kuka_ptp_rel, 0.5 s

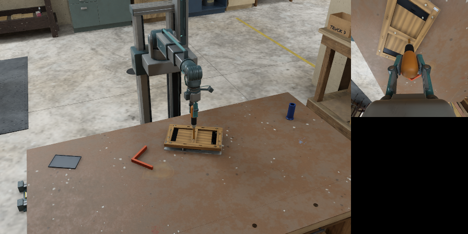R joints 3 96 121 121 0 -96 85, 747 -36 222, 2 0 -100, 100 4 2, 34. Torso joints 640. Base. Camera 2134 -567 1209, -79 25 -56, 31 95 -2

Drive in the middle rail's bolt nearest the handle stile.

PTP_REL {A1 0.34, A2 1.13, A3 -1.1, A4 -1.1, A5 0.01, A6 -1.02, A7 -0.34}
GRIP(0.0)
